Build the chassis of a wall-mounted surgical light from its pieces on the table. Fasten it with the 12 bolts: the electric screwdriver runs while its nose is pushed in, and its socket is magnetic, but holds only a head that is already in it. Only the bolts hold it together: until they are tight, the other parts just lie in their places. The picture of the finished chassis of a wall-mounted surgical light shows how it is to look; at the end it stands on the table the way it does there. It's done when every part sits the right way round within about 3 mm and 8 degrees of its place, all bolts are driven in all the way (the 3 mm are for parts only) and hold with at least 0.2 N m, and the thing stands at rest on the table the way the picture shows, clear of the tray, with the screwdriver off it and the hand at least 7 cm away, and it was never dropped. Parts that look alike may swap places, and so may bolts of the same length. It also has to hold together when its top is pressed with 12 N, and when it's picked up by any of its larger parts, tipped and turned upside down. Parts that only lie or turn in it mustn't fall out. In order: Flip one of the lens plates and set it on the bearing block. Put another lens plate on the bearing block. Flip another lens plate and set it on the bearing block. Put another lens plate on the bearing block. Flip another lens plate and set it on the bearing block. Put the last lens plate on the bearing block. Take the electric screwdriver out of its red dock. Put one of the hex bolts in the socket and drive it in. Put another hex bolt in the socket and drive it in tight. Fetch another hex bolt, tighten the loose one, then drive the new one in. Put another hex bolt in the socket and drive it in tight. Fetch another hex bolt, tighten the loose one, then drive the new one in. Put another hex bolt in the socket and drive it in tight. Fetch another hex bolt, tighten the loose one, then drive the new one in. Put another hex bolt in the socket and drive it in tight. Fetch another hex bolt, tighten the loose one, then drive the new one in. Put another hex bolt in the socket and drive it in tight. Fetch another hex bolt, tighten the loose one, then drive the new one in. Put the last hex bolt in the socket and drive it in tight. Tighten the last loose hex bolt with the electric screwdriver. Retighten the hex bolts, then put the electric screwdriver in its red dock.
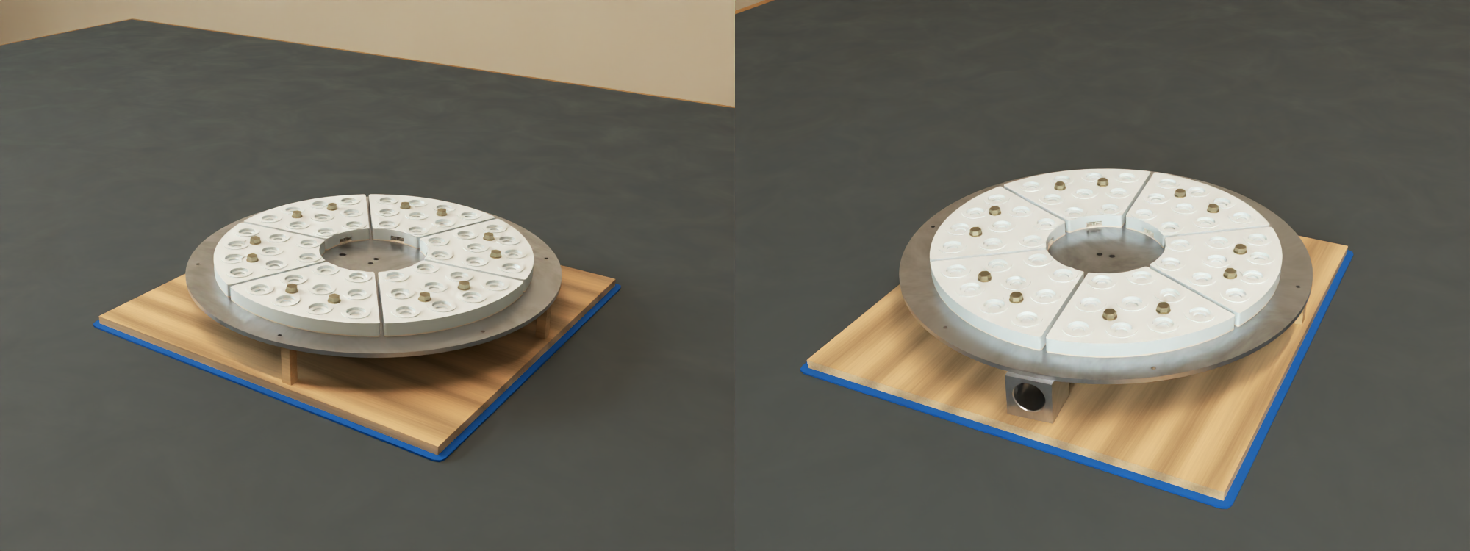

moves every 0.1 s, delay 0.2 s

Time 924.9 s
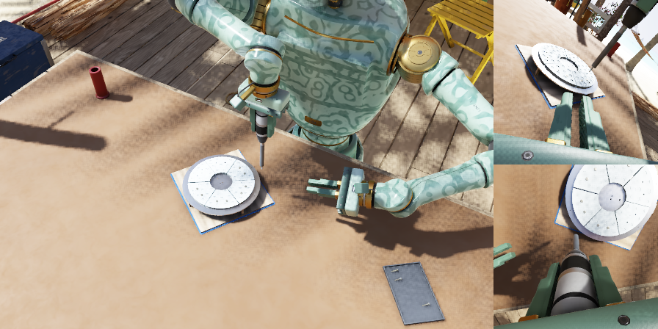C549 R507687441501600499414501551033e463625497 L539716421409523536527465590010e655686423

R453510527 L509503492514496487500
R458510525 L509503491513496487500
R463511521 L509503491513495487500
R473512515 L509503491513493487500
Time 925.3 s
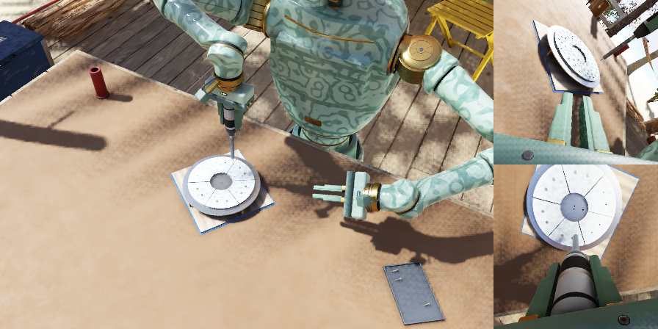C549 R487691453501600499414501551033e448629512 L542718417413533536513444582010e656681422

R483513510 L509503491513492488500
R492511505 L509503491513492488500
R498509502 L509504491512491487500
R500505500 L509503490512491487500e500488498
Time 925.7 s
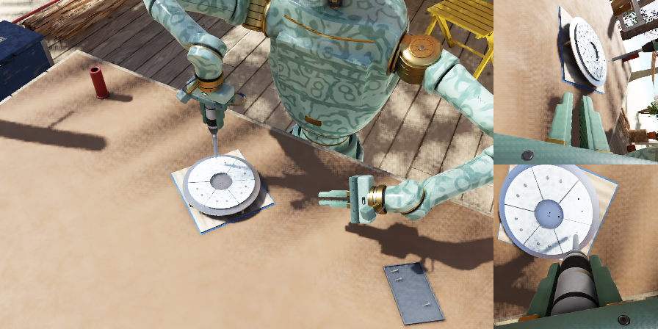C549 R477697458501600500414501551033e441634521 L546720413416542535493429570010e657677422

R500503500 L510503490512491488500
R500501500 L510503490512491488500
L509503491512491488500
R501499501 L509503492512491487500
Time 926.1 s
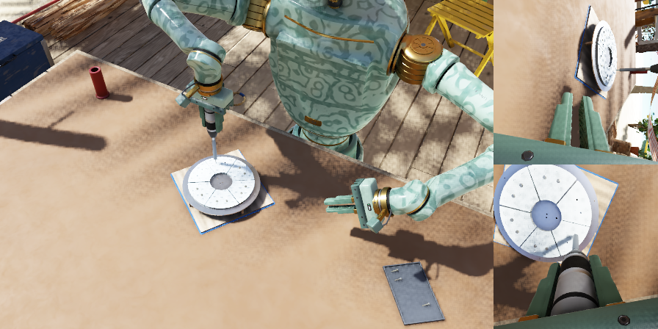C549 R477699458501600500414500551033e440636521 L549722408420551532471421554010e657673421

L510503492511491487500
L510503491511490488500
L509503490511489489500
R500499500 L509503491510488489500
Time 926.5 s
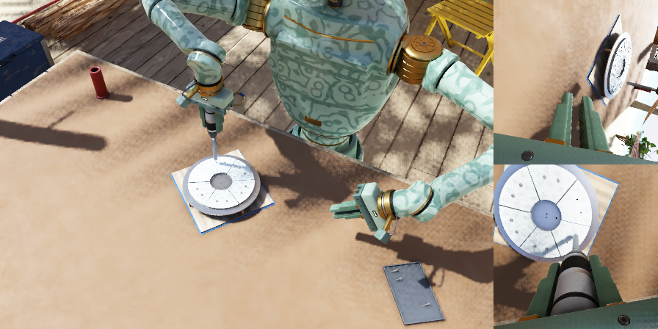C549 R477700458501600500414500551033e440637521 L553723404426560531450421535010e656671420

L509503491509487488500
L509502491509487488500
L509503491509487489500
L510503491509487489500
